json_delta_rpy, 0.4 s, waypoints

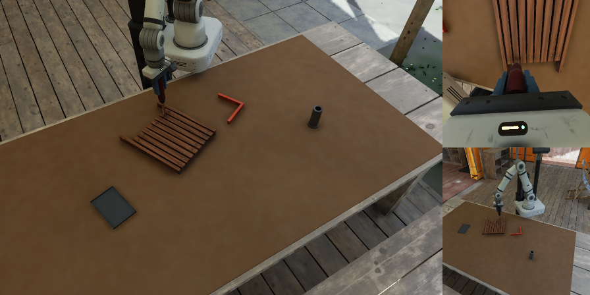R 74 -395 942, 0 0 -100, -30 -95 0, 34. Base. Camera 571 -1311 1849, -16 60 -78, 96 27 1

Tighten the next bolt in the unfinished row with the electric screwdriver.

{"arm": {"position": {"x": -1.2, "y": 0.0, "z": -5.4}, "rotation": {"roll": -0.1, "pitch": 0.0, "yaw": -0.1}, "grip": 0.00}}
